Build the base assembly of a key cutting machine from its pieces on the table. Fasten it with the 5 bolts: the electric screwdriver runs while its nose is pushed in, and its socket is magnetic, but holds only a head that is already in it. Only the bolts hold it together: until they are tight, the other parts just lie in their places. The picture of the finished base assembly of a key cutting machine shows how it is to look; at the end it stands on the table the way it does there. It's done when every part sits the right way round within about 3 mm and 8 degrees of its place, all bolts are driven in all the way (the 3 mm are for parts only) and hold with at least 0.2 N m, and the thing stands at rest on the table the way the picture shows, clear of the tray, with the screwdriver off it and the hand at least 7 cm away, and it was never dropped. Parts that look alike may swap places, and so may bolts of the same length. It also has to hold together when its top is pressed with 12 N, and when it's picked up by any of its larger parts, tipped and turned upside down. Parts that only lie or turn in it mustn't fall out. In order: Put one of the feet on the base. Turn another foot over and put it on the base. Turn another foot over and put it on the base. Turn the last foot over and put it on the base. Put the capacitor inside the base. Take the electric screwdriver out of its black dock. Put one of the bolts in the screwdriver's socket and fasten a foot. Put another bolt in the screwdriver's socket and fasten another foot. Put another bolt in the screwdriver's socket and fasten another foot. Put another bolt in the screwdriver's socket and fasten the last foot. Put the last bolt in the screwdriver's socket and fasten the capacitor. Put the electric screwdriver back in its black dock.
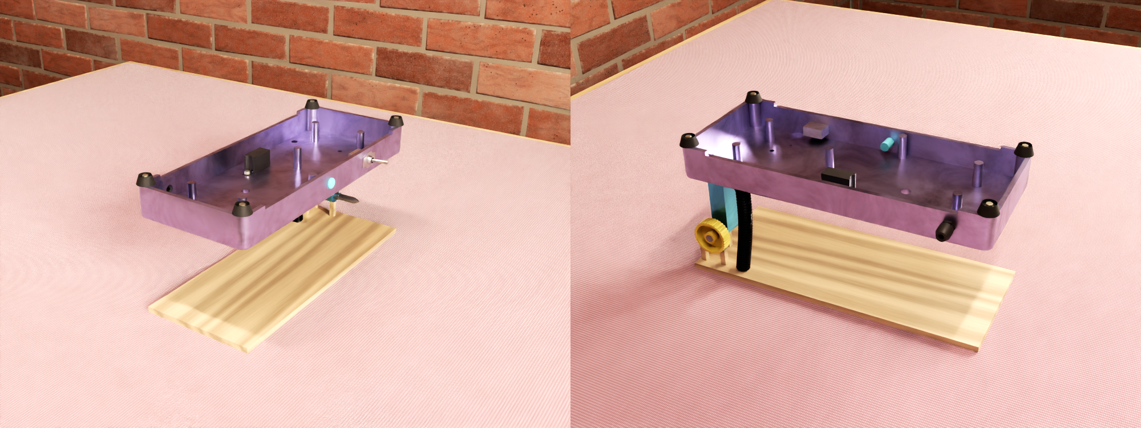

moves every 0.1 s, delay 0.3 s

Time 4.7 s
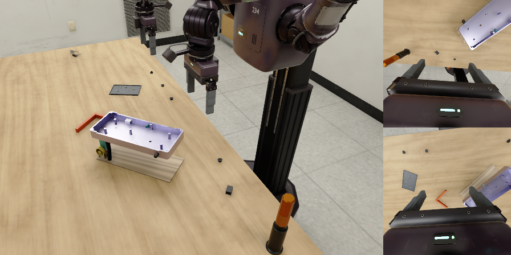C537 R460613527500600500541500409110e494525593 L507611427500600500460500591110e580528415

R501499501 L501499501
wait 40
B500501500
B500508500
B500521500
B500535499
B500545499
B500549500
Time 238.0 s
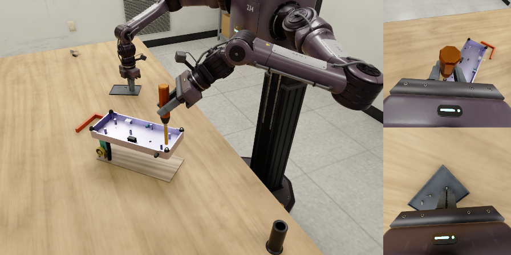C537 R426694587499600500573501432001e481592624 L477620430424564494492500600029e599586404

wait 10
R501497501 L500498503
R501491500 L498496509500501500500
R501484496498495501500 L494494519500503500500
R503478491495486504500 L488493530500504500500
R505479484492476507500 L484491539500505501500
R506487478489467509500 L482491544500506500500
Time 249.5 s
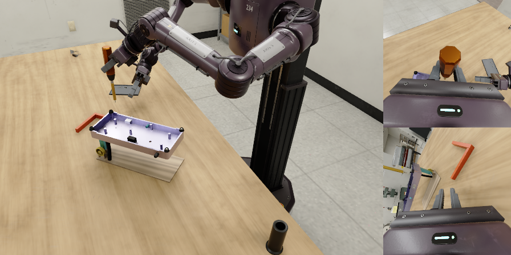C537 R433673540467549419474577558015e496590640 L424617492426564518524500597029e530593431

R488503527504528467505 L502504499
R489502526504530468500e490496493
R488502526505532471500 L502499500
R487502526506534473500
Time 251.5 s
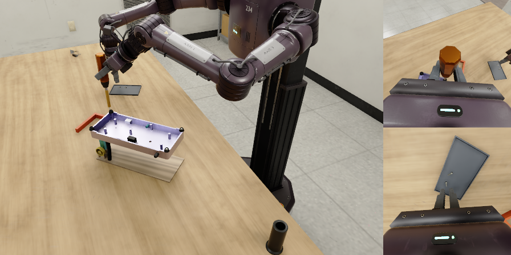C537 R407685593500600500543500410010e474592612 L421620486425564517522500598029e532594430

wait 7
L502499500
L503501500
L504503500
L503502499
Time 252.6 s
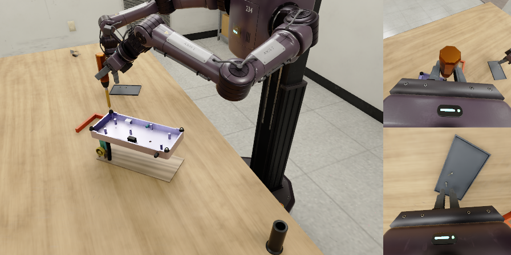C537 R406685593500600500543500410010e474592612 L421620486425564517522500598029e532595430

hold
hold
hold
hold
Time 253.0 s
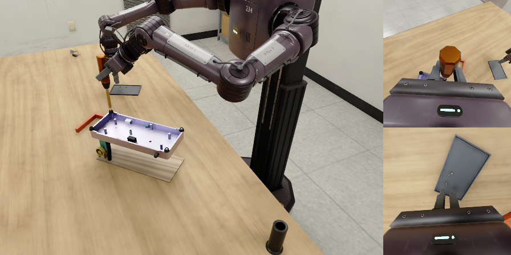C537 R406685593500600500543500410010e474592612 L422622487425564517522500598029e532595429

L502498500
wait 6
L502499500
L502500500
hold
L502500500
L503500500
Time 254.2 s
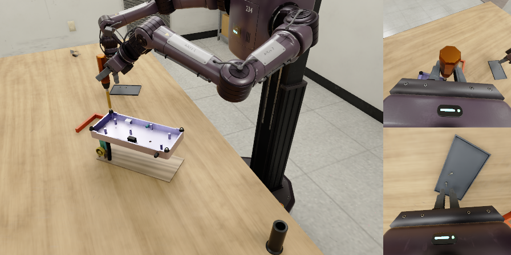C537 R406685593500600500543500410010e474592612 L422622487425564517522500598029e532596430

hold
L502499499
hold
L502500499
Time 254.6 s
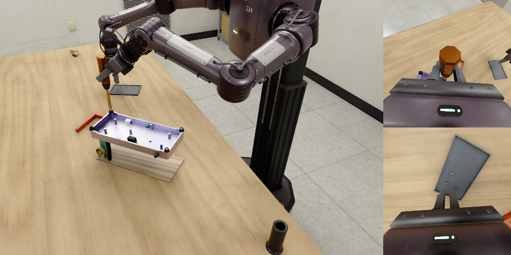C537 R406685593500600500543500410010e474592612 L422623487425564517522500598029e532596430

hold
L502500499
hold
L502499500
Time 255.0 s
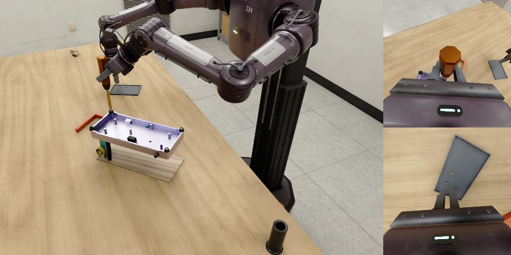C537 R406685593500600500543500410010e474592612 L422623487425564517522500598029e532596429

L502499500
hold
hold
hold
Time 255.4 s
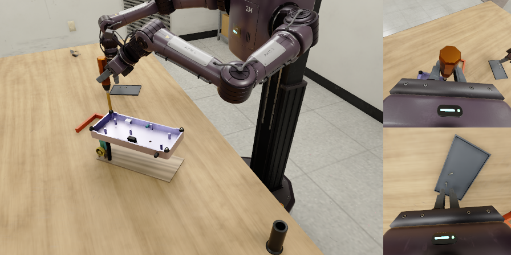C537 R406685593500600500543500410010e474592612 L422624487425564517522500598029e532596429

hold
L502498498
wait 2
L502499499
hold
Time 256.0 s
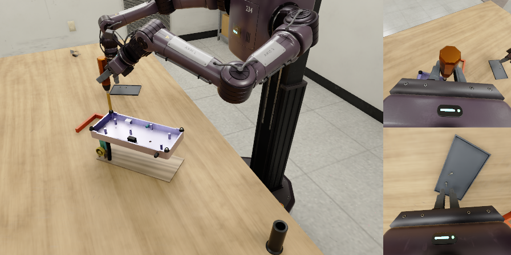C537 R406685593500600500543500410010e474592612 L422624486425564517522500598029e532596429

L502500499
hold
L502500500
hold
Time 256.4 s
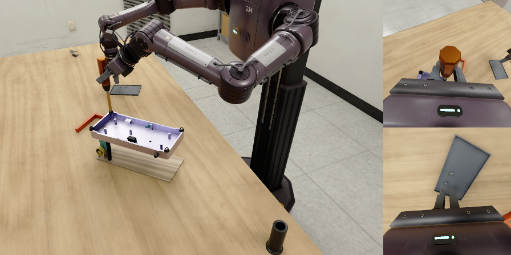C537 R406685593500600500543500410010e474592612 L422624486425564517522500598029e533597429

hold
L502500500
L502501500
hold
L502499499500500500500
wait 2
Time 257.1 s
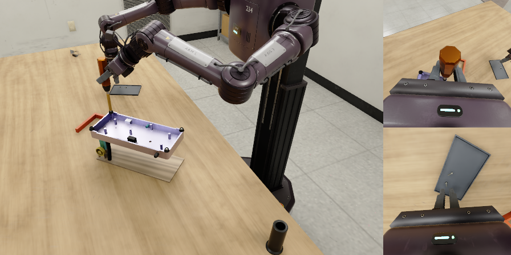C537 R406685593500600500543500410010e474592611 L422624486425564516522501598029e533597429

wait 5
L502498500
L501497500
L501497501
L502497502
L502498501
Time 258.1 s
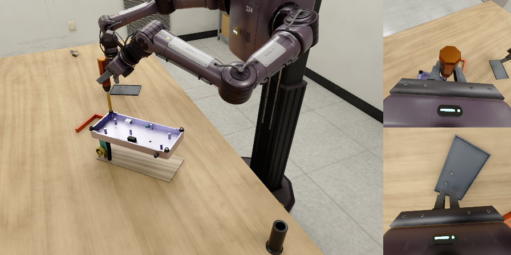C537 R406685593500600500543500410010e474592611 L422624486425564516522501598029e533597429

hold
L502499499
L502499499
L502500499
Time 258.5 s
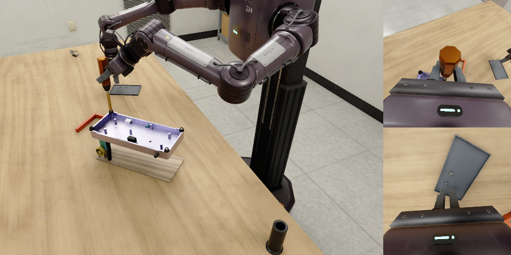C537 R406685593500600500543500410010e474592612 L422624487425564516522501598029e532597430

hold
L502500500
hold
L501501500
hold
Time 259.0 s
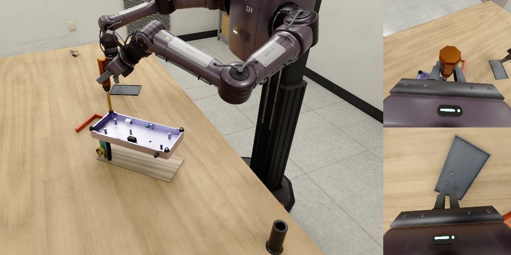C537 R406685593500600500543500410010e474592612 L422624487425564516522500598029e533597429

L502502499501500500500
L502503499
hold
L502498500500500500500
hold
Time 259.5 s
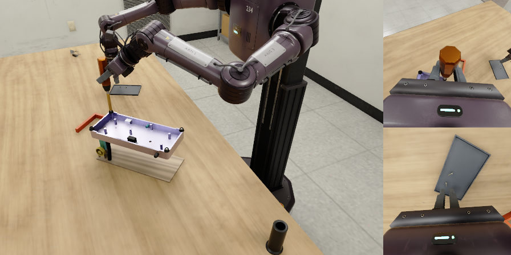C537 R406685593500600500543500410010e474592611 L422625487425564516522500598029e533597429

L501499500
hold
hold
hold
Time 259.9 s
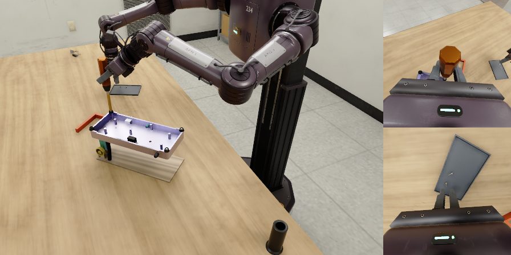C537 R406685593500600500543500410010e474592611 L422624487425564516522500598029e533597429

hold
L502501500
L502503500
L502504500
L501504500
L501505500
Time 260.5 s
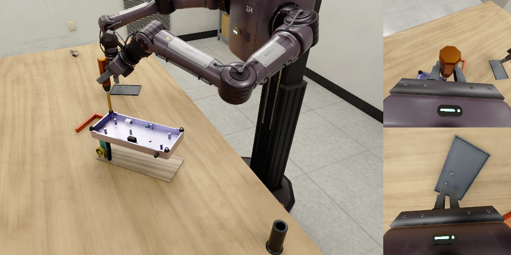C537 R406685593500600500543500410010e474592611 L422625487425564516521501598029e533597429

hold
L501505500
hold
hold
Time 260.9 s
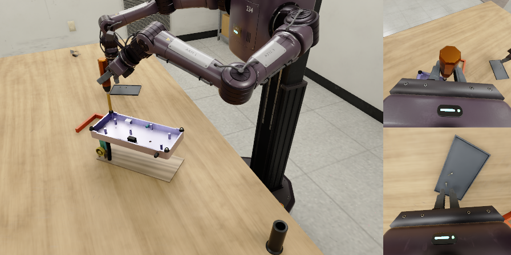C537 R406685593500600500543500410010e474592611 L422625487425564516521501598029e533597429

L501505500
hold
L501505500
hold
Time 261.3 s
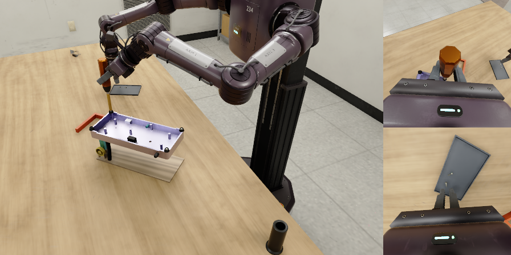C537 R407685593500600500543500410010e474592611 L422625487425564516522501598029e533598429

L501506500
hold
hold
hold
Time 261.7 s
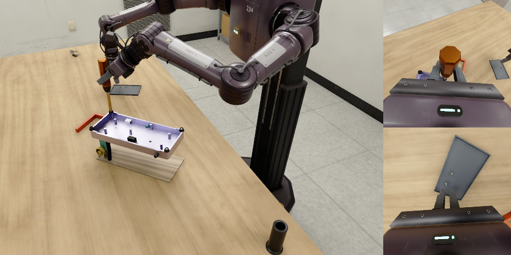C537 R407685593500600500543500410010e474592611 L422626487425564516521501598029e533598430

hold
hold
hold
hold
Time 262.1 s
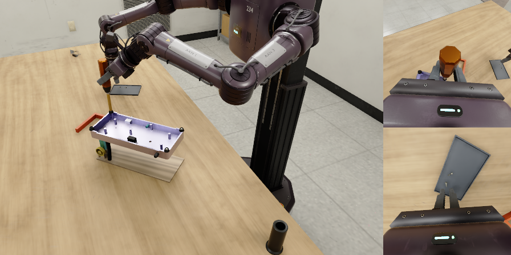C537 R407685593500600500543500410010e474592611 L422626487425564516521501598029e533598430

L502505500
hold
hold
L501505500
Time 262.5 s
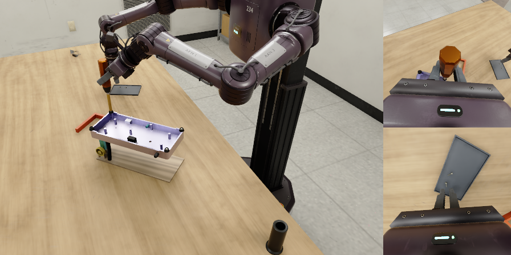C537 R407685593500600500543500410010e474592611 L422626487425564516521501598029e533598430

hold
L501505500
hold
hold
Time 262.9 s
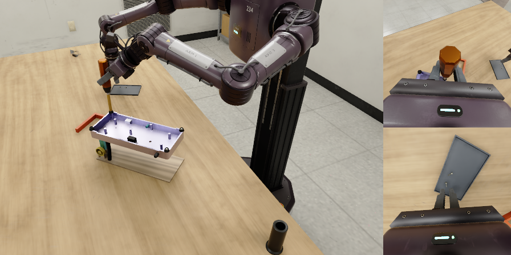C537 R407685593500600500543500410010e474592611 L422626487425564516521501598029e533598429

L501505500
hold
hold
L501505500
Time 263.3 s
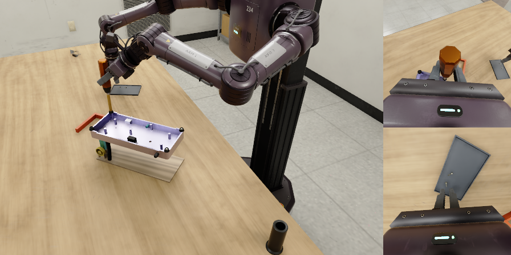C537 R407685593500600500543500410010e474592611 L422626487425564516521501598029e533598430

hold
hold
L502505500
hold
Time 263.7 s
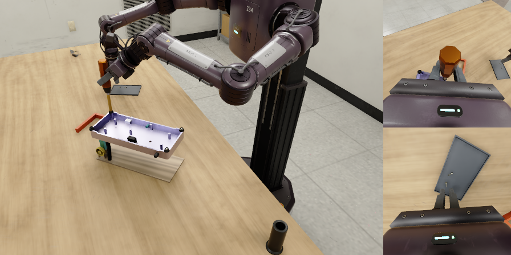C537 R407685593500600500543500410010e474592611 L422626487425564516521501598029e533598430

hold
L501505500
hold
hold
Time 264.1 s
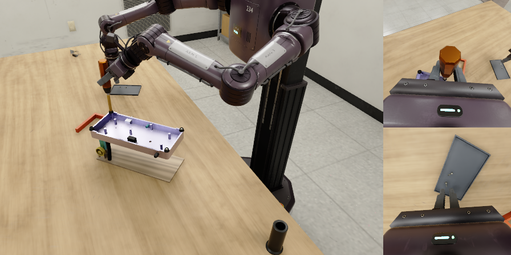C537 R407685593500600500543500410010e474592611 L422627487424563516521501598029e533598429

hold
hold
hold
hold
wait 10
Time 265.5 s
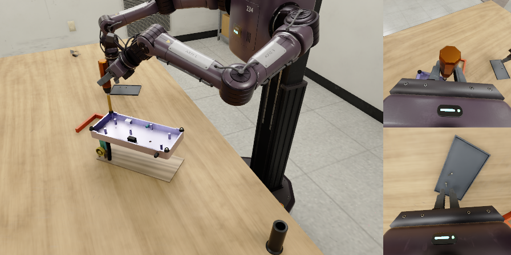C537 R407685593500600500543500410010e474592611 L422627487425564516521501598029e533598429

hold
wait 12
R501501500 L501503500
R501504500500499500500 L501500500
R502507500 L501494500
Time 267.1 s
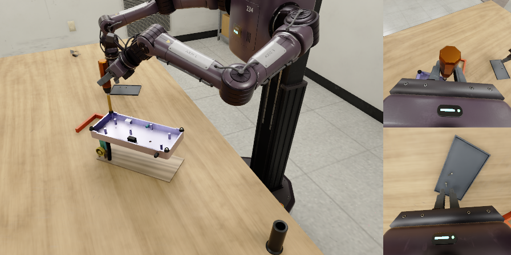C537 R407685593500600500543500410010e474592611 L422627487425564516521501598029e533598429

R501510500500499501500 L501488500
R502511500 L502484500
R503508501 L503482500
R503504500500500500500 L503489499
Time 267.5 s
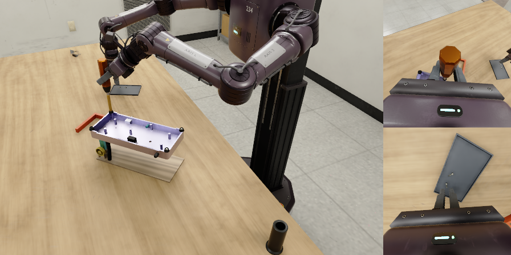C537 R406688593500600500544500410010e474593610 L422626487425564516522500598029e533598430

L502494499
R502500500
hold
L502499500
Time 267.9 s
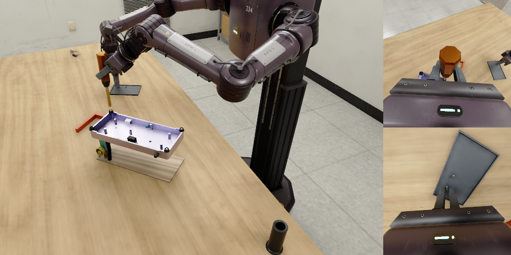C537 R406691593500600500544500410010e474595609 L422620487425564517522500598029e532596430

R503499499
R503500499
R502501499
R502502499
R502503499
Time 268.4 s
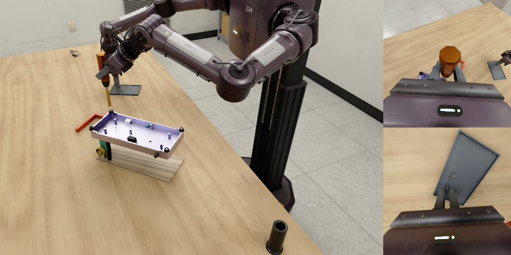C537 R406692593500600500544500410010e474595609 L422620487425564517522500598029e532596430

R502502500
R502502500
R502502500
R502498500
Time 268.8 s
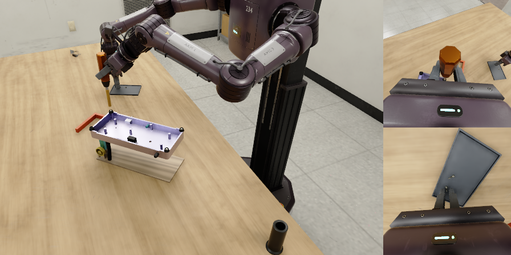C537 R406693593500600500544500410010e473595608 L422620487425564516522500598029e532596430

hold
hold
hold
hold
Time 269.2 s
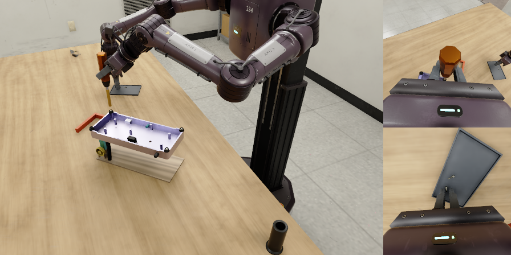C537 R406693593500600500544500410010e473596608 L422620487425564516522500598029e532596430

hold
R502499500500500500490
hold
hold
hold
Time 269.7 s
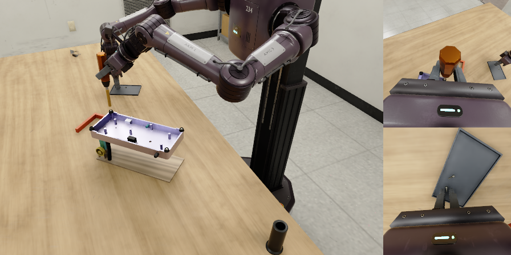C537 R406693593500600500544500410010e473596608 L422620487425564517522500598029e532596430

hold
hold
hold
hold
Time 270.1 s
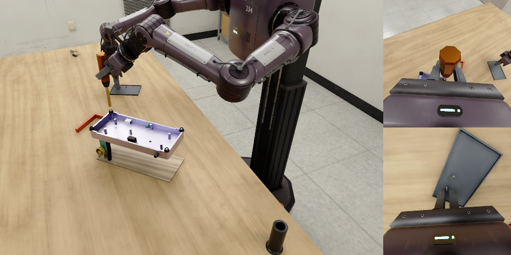C537 R406694593500600500544500410002e473596608 L422620487425564516522500598029e532596430

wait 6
R502497500 L503498501
R503491500500499501500 L505499506500501500500
R504484498499497501500 L509500514500502500500
R507478493496489502500 L517501526500504500500
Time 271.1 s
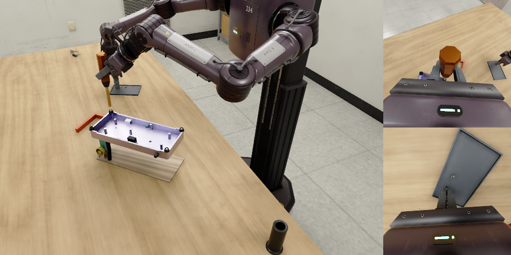C537 R406694593500600500544500410001e473596608 L422620487425564516522500598029e532596430

R510476487494480505500 L523502536500505500500
R513483479491470508500 L527503542500506500500
R514491473489462510500 L527505541500506500500
R515496471489459512500 L522509534500506500500
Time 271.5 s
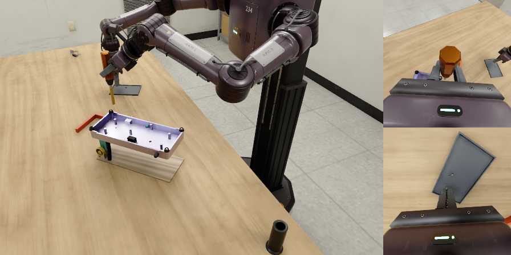C537 R407688591498600498551499414001e475593614 L425621493426564519525500597029e531597431

R515496471489460514500 L516512525500504500500e499506505
R514495471490461516500 L509515513501502500500
R514495471491461519500 L505513504
R515494471492462521500 L503508500
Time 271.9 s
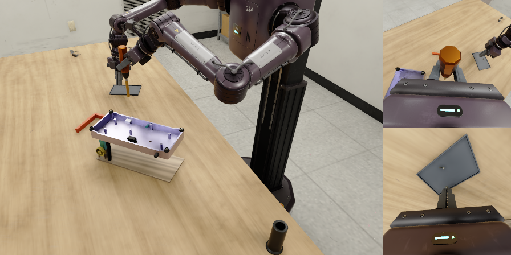C537 R412683581489597480589500454001e483590627 L436624511428564525533500594029e530601435

R516494471493464523500
R516494472493465526500
R516494473494466527500
R516494473495468529500
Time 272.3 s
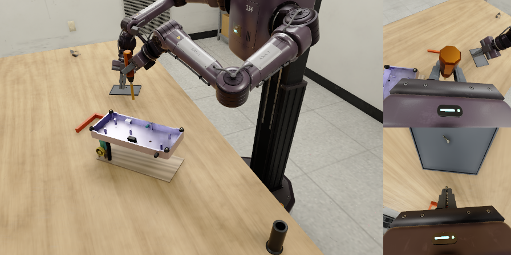C537 R419681566481587456594529517001e491588636 L438630515428564527535500594029e531603435

R515494473496469531500
R515493472496471533500
R516492472497473535500
R516493472498474536500
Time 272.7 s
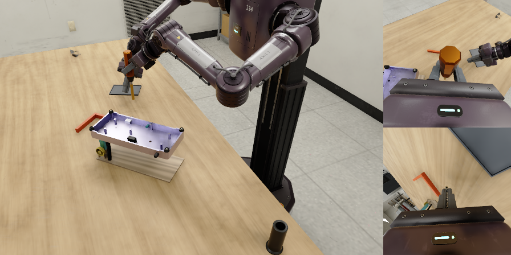C537 R425679554474573437554565553001e495588639 L438630515428564527535500594029e531603435

R516492472498476537500e495507495
R516492472498479539500
R515491473499481540500
R516494474500483541500
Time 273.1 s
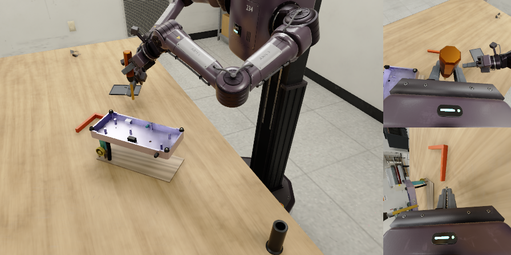C537 R431676543469558424498579561001e496590640 L438630515428564527535500594029e531603435

R516493475499486542500
R516492475499488542500
R515491474500490541500e489519481
R510490473500493533500
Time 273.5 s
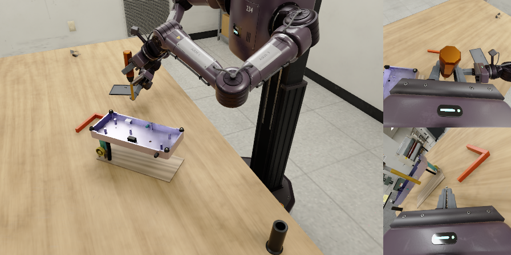C537 R437673531465536414436558550001e493595636 L438630515428564527535500594029e531604435

R505490473500495524500
R501492479500497513500
R499494486500499504500
R499496493
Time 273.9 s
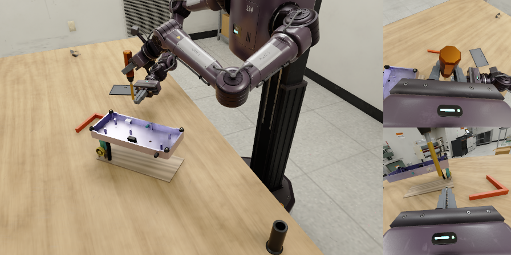C537 R443669519464514408408511538001e489603629 L438630515428564527535500594029e531603435

R500497498
hold
hold
hold
